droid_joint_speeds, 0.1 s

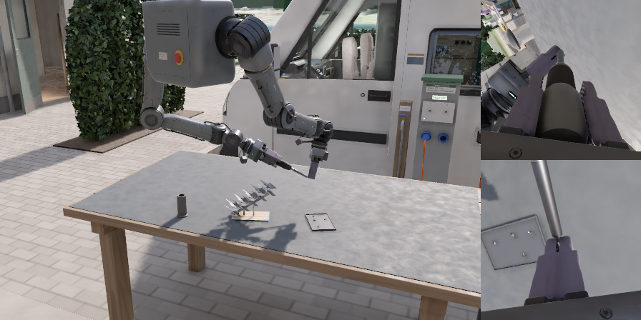R joints 30 -8 -7 45 7 -92 50, 508 -136 149, -29 0 -96, 69 69 -21, 2. L joints -8 16 -33 93 -19 -12 60, 411 -21 211, 56 -70 -45, 22 65 -73, 37. Torso joints 665. Base. Camera -932 -1284 820, 63 71 -31, 74 -67 -1

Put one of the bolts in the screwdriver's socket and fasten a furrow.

[0.01, 0.00, 0.00, -0.01, 0.00, 0.00, 0.00, 1.00, -0.05, -0.10, 0.15, 0.02, -0.14, -0.11, 0.43, 1.00, 0.000, 0.000, 0.000, 0.00]
